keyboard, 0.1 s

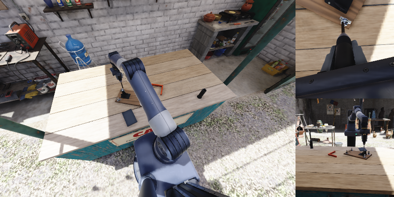R -257 633 669, -9 99 13, -84 -1 -55, 32. Base. Camera 1604, 0 82 57, 100 0 0

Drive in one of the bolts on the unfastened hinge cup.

> x32
